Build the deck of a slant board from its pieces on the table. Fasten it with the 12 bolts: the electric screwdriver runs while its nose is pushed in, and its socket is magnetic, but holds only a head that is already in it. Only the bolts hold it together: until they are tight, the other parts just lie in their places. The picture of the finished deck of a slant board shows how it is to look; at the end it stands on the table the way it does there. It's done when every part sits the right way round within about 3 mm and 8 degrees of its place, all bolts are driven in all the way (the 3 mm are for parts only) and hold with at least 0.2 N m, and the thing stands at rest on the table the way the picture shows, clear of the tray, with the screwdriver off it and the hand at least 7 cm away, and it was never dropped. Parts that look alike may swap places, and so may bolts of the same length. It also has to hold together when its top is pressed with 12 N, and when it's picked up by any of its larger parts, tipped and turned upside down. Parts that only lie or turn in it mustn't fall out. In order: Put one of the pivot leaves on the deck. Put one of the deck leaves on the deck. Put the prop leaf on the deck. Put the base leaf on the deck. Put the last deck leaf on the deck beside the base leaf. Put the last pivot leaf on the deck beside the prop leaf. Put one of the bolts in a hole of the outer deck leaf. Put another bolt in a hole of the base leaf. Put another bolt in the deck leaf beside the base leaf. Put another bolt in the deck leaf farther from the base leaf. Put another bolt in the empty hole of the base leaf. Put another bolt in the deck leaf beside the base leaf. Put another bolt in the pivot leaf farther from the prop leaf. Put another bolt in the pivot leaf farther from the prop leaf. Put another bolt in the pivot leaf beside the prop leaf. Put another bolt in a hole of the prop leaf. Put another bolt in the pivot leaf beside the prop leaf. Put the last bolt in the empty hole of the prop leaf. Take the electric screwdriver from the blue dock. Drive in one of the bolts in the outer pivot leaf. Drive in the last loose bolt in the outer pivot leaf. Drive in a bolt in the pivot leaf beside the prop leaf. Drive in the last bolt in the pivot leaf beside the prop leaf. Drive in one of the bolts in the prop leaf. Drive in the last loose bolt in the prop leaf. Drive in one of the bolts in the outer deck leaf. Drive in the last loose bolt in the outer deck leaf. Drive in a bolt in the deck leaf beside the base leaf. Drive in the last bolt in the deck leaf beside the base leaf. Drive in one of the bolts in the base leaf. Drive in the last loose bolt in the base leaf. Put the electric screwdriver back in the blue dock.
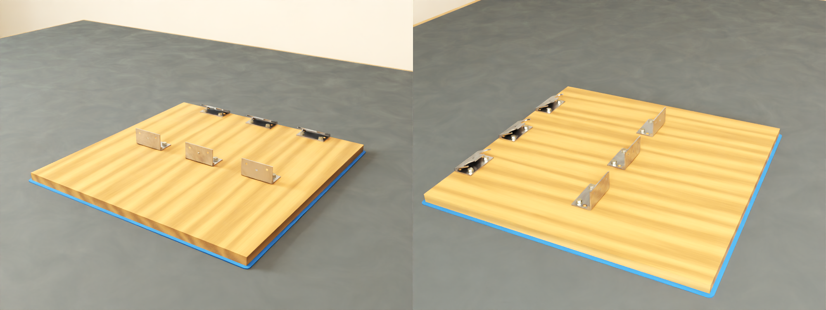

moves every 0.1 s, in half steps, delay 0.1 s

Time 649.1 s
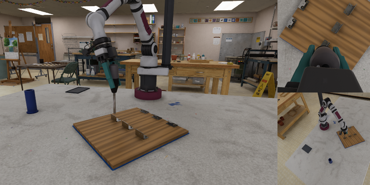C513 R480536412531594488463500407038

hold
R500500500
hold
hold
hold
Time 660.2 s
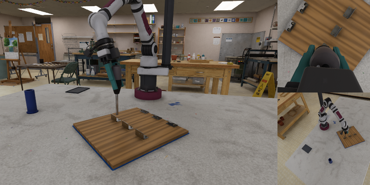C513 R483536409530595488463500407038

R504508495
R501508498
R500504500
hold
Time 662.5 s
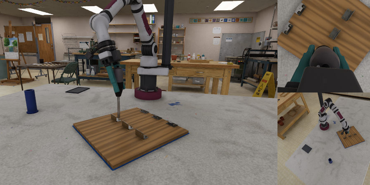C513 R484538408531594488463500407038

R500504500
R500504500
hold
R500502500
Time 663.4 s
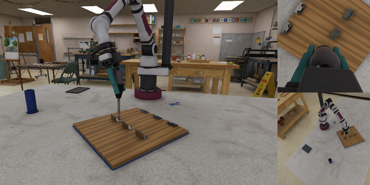C513 R484539408531594488463500407038

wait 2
R500502500
R500506500
R499508502
R499508502
R501506503
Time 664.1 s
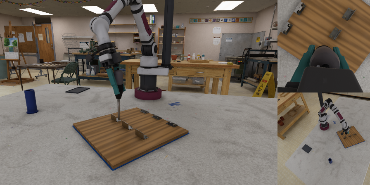C513 R484540408531594488463500407038

hold
hold
R500506500
hold
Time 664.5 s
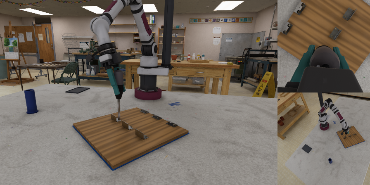C513 R484540408531594488463500407038

R502506501
hold
R500506500
hold
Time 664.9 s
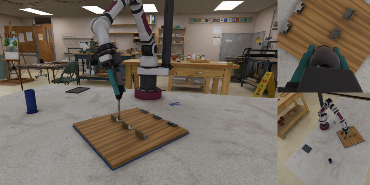C513 R484541408531594488463500407038

R500508500
hold
hold
R500506500
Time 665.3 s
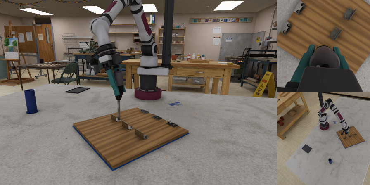C513 R484541408531594488463500407038

hold
R500508500
hold
hold
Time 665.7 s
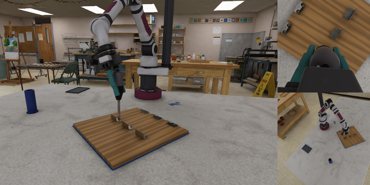C513 R484541408531594488463500407038

hold
R500508500
hold
hold
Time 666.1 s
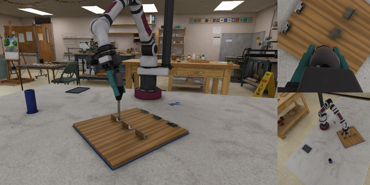C513 R484541408531594488463500407038

hold
hold
R500508500
hold
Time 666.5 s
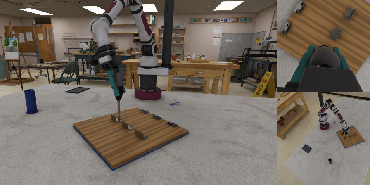C513 R484542408531594488463500407038

hold
hold
hold
hold
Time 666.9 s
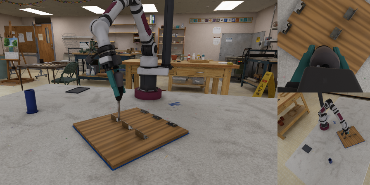C513 R484542408531594488464500407038

hold
hold
hold
hold
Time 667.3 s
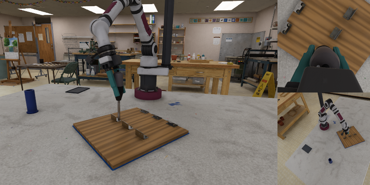C513 R484542408531594488463500407038

hold
hold
hold
hold
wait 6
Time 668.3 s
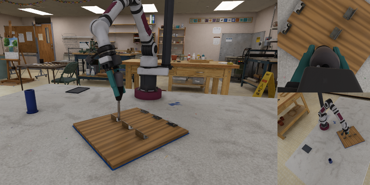C513 R484542408531594488463500407038

hold
hold
hold
hold
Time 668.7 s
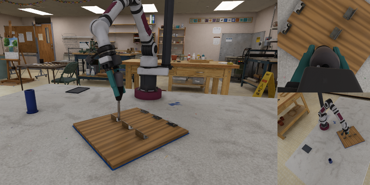C513 R484542408531594488463500407038

hold
hold
hold
hold
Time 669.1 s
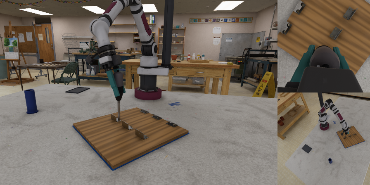C513 R484542408531594488463500407038

hold
hold
R500506500
R500500500
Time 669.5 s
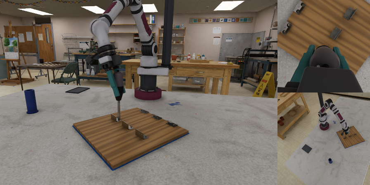C513 R484542408531594488463500407038

R500492500
R502484496
R505478493
R513472484
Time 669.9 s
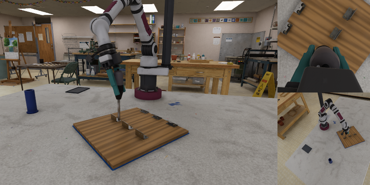C513 R484539407530594488463500407038

R519476476
R527484466500500500500
R529492462
R527500468
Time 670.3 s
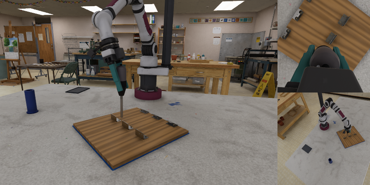C513 R489535401530595488464500407038

R521504476
R510508487
R504508495
R500506500499500502500
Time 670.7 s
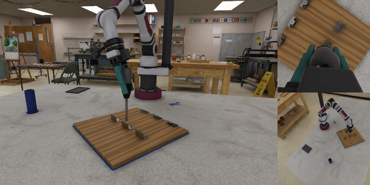C513 R493537397531594488463500407038

R498504499
hold
hold
R499498502
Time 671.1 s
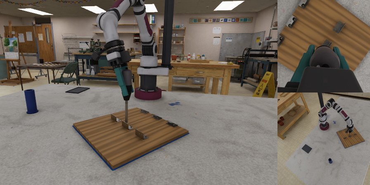C513 R493538397530595488463499407038

hold
R500498500
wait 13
R502500501
R502504501
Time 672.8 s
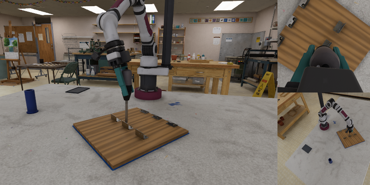C513 R493538397530595488463499407038

R500506500
R500504500
R499502502
hold
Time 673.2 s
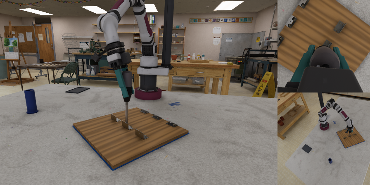C513 R493539397530595488463499407038

hold
hold
hold
hold
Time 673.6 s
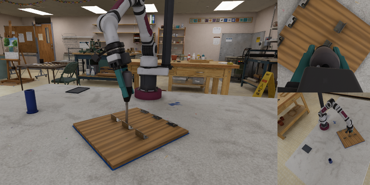C513 R493539397530595488463499407038

hold
R500502500
R500508500
R500512500
R500512500
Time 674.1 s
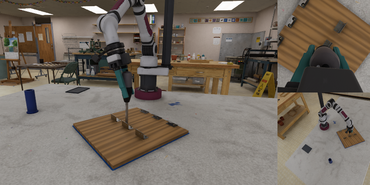C513 R493540397530595488463500407038

hold
hold
R500508500
R500508500
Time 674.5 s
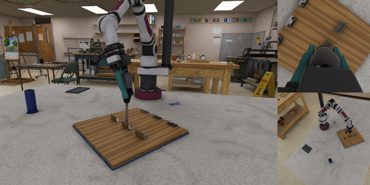C513 R493541397530595488463500407038

hold
R500508500
hold
R500508500
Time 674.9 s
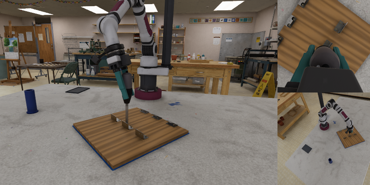C513 R493541397530595488463500407038

hold
R500508500
hold
R500508500
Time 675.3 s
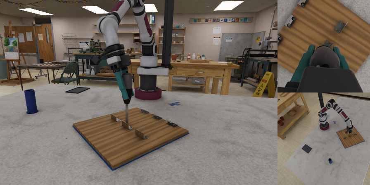C513 R493541397530595488463500407038

hold
R500508500
hold
R500508500
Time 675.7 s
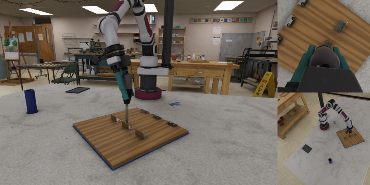C513 R493541397530595488463500407038

hold
R500508500
hold
R500508500
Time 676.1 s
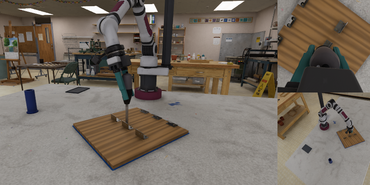C513 R493542397530595488463500407038

hold
R500510500
hold
hold
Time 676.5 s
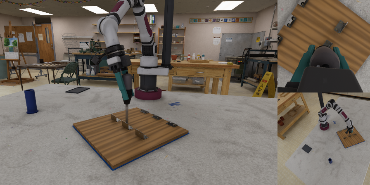C513 R493542397530595488464500407038

R500508500
hold
hold
hold
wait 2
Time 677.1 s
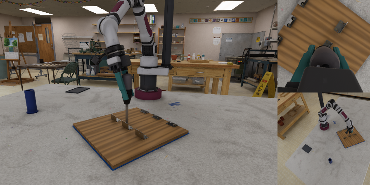C513 R493542397530595488463500407038

hold
hold
hold
hold
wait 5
